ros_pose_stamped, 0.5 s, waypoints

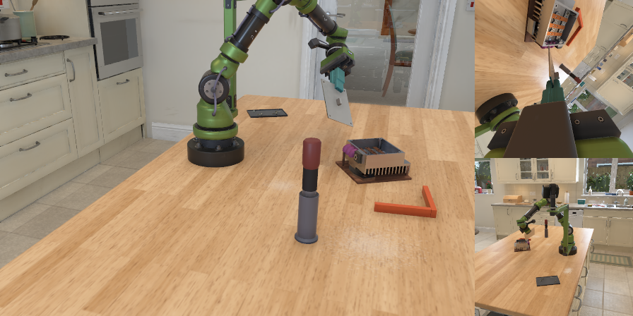R 325 136 205, 15 -80 -59, 75 -29 59, 2. Camera 464 -1164 485, -30 88 -36, 95 32 0
pose: {position: {x: 0.3255, y: 0.1362, z: 0.2048}, orientation: {x: 0.794, y: 0.404, z: -0.128, w: 0.437}}
gripper: {position: 0.0021}

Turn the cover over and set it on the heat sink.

pose: {position: {x: 0.3720, y: 0.1168, z: 0.1632}, orientation: {x: 0.737, y: 0.283, z: 0.041, w: 0.612}}
gripper: {position: 0.0014}
